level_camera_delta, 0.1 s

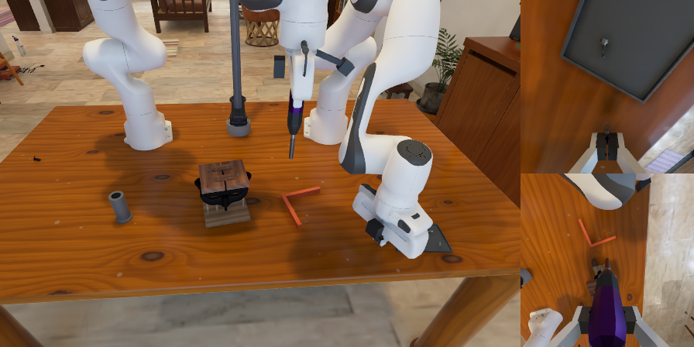R 83 285 620, 0 100 -1, -3 -1 -100, 32. L 323 637 519, 0 100 0, 50 0 -86, 2. Camera 669, 1 63 78, 100 -1 0

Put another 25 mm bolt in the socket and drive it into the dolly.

R500498500500500500491 L500500500500500500499
